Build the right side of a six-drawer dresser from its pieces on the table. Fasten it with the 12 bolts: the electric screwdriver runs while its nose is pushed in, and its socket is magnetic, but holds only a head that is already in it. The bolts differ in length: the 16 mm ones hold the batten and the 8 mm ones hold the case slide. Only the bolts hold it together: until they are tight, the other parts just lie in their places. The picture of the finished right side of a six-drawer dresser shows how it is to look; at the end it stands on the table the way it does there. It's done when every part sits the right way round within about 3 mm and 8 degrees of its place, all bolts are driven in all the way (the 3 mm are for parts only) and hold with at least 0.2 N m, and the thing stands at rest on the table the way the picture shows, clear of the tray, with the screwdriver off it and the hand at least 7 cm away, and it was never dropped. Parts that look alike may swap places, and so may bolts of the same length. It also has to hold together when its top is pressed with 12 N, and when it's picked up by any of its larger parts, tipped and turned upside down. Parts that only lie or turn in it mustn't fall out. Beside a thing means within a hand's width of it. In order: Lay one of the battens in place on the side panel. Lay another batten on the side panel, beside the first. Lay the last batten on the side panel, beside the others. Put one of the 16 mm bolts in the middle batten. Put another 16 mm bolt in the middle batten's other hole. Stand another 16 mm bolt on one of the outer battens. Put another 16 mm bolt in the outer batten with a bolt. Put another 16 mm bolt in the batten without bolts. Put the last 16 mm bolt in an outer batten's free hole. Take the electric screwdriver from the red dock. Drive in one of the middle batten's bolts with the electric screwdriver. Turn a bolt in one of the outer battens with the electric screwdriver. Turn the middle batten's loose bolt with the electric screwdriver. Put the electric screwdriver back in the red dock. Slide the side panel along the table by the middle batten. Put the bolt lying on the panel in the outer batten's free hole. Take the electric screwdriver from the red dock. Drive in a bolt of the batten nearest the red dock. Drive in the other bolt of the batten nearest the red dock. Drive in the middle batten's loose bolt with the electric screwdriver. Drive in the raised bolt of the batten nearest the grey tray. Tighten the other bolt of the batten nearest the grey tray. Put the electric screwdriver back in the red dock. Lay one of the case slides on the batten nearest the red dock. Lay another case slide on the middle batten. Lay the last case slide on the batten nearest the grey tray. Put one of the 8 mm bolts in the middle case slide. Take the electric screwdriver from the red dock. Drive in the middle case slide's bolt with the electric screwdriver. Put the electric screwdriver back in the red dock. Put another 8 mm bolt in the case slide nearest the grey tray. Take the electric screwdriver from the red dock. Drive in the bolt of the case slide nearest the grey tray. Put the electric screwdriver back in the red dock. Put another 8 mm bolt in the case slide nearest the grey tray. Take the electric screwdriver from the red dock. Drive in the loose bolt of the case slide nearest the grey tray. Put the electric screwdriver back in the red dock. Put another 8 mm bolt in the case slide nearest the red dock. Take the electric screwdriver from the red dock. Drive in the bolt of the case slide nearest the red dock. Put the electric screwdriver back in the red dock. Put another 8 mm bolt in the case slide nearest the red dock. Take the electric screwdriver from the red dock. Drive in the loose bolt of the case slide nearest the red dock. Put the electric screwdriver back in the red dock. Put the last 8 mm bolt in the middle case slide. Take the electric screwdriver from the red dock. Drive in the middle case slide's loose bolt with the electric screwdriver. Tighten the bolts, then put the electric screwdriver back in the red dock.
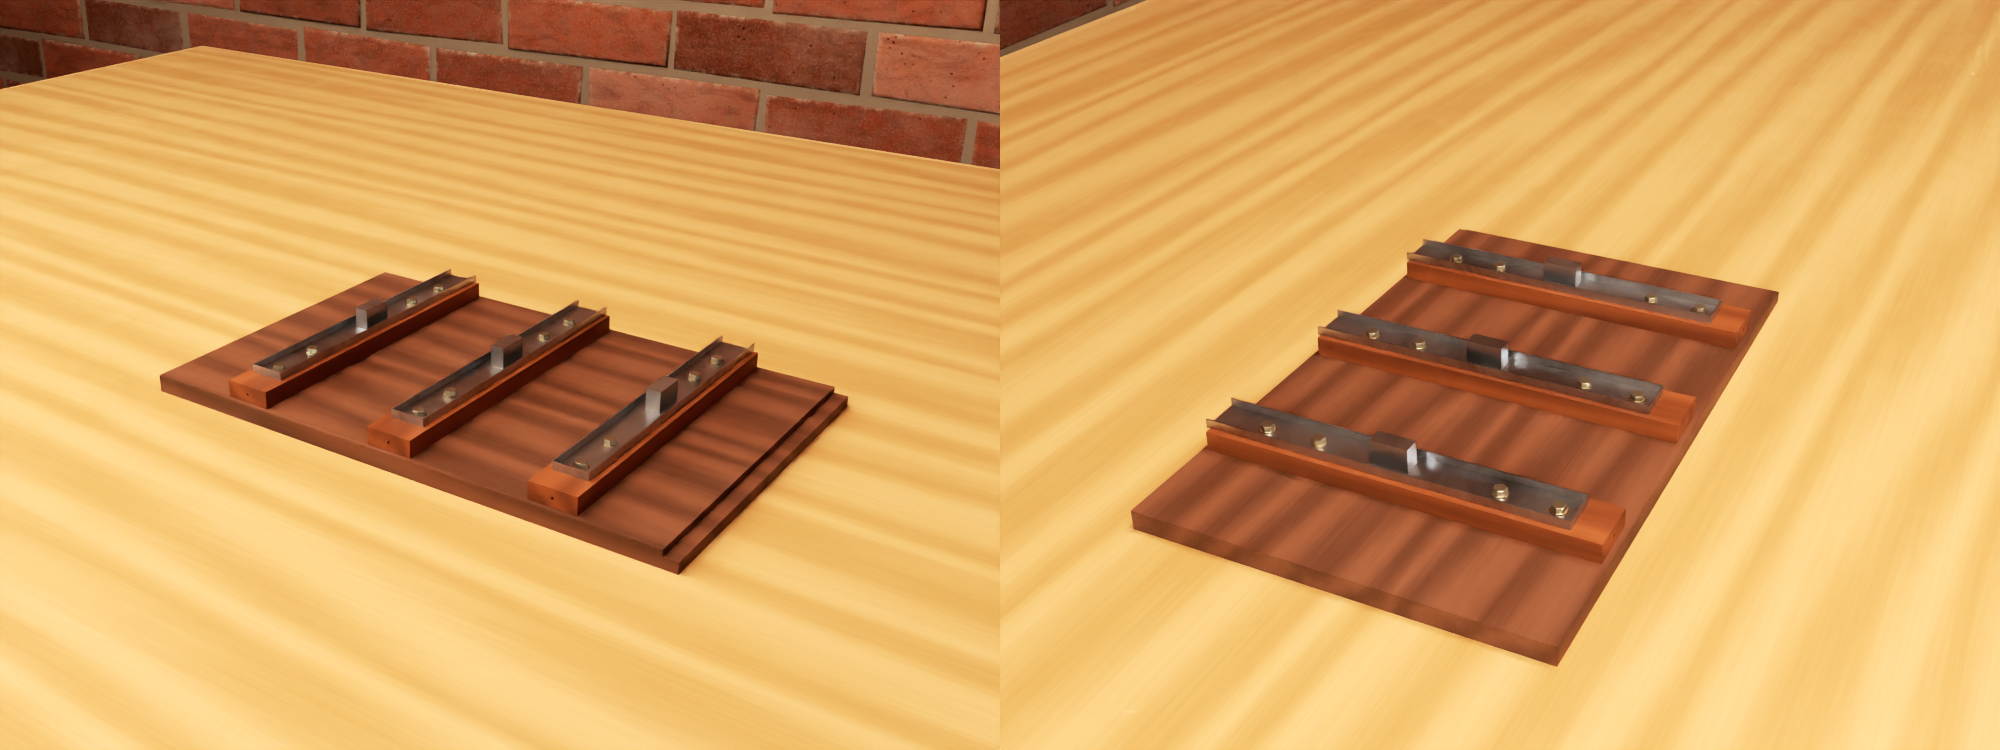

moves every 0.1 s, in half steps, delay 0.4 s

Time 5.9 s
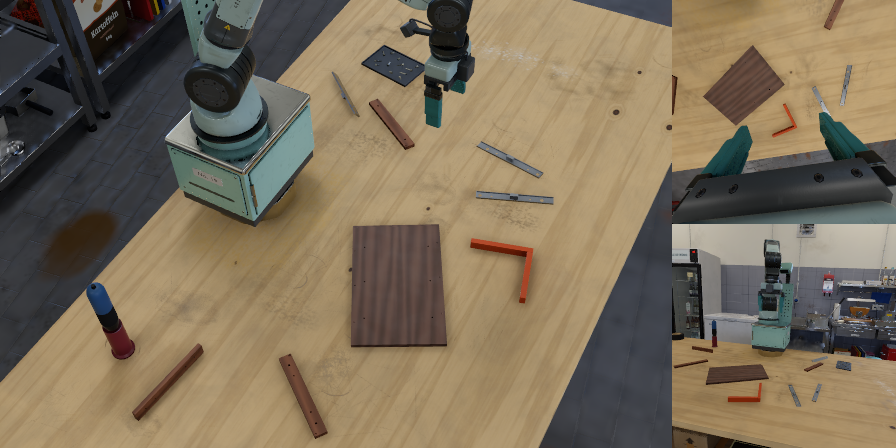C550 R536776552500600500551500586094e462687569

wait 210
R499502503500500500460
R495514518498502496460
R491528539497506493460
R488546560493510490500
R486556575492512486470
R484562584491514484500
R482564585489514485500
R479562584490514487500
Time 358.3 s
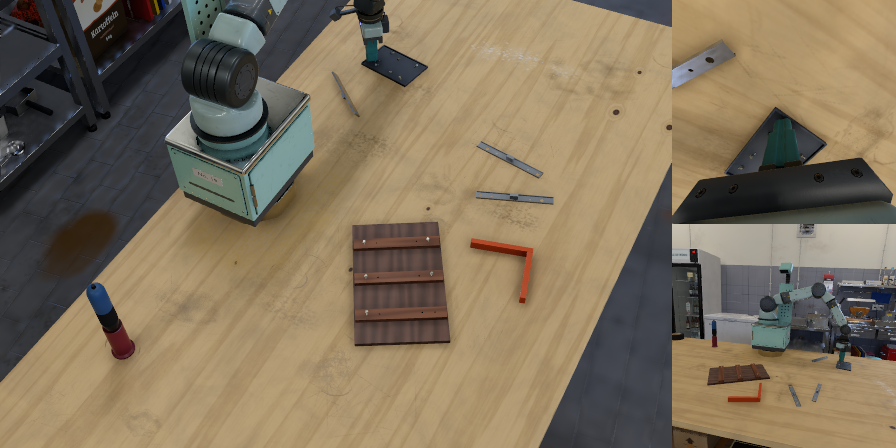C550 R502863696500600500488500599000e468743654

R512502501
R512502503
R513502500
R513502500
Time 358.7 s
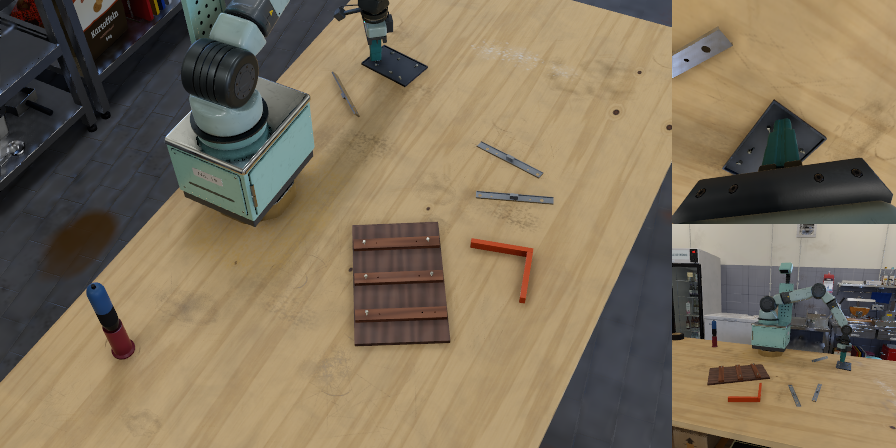C550 R504863696500600500488500599000e469744654

R512502501
R510502502
hold
hold
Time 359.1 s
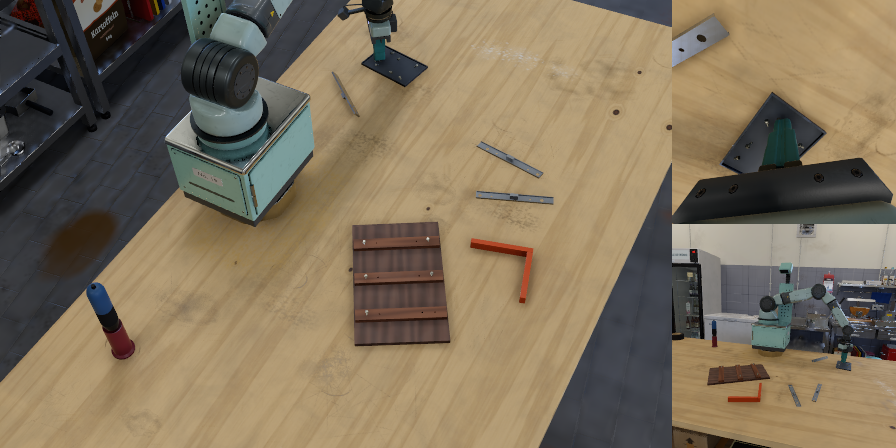C550 R507863696500600500488500599000e470745654

hold
hold
Re510496493
hold
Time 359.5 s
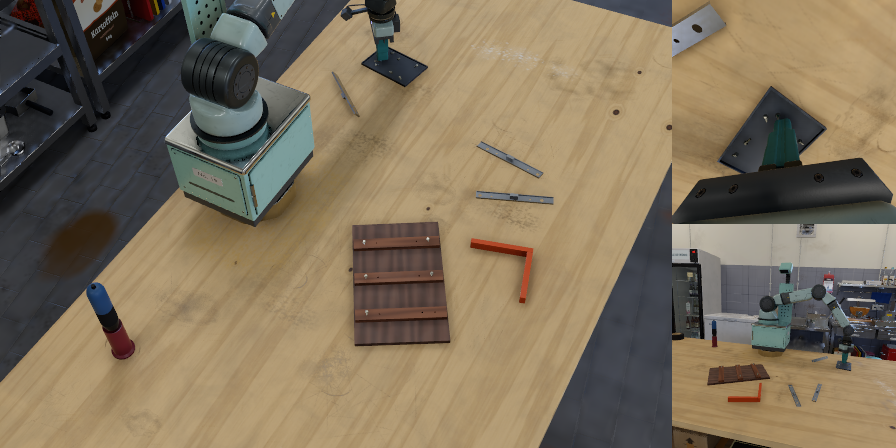C550 R508864697500600500488500599000e471746653

hold
hold
hold
hold
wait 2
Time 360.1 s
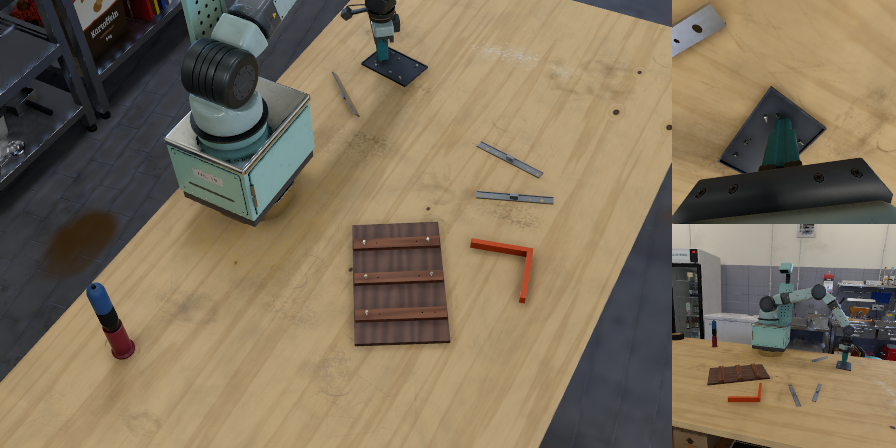C550 R508863697500600500488500599000e473746653

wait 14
R500498500500500500510
R504488500500502500500
R510472498500506500500
R524466495500514500500
R541470492500524500500
R537490494500522500500
R519510498500512500500
R504516500
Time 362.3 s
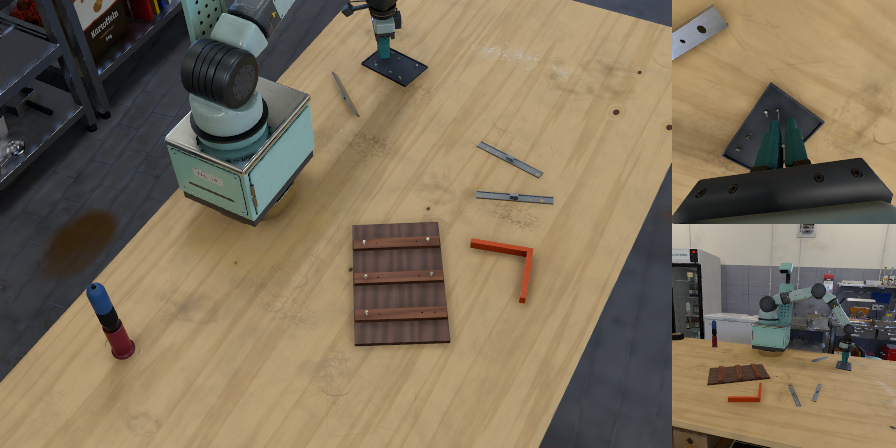C550 R510860696500600500491500600010e473744652

R502510499
hold
hold
hold
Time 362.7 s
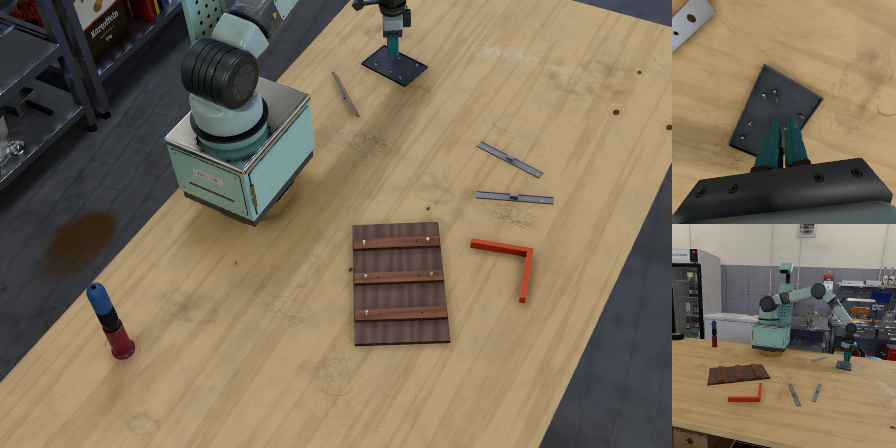C550 R515859696500600500503500600010e475744651

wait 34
R494498501500496500496
R480492500500486500500
R462488500500474500500
R446492498500464500500
R440500499500460500497
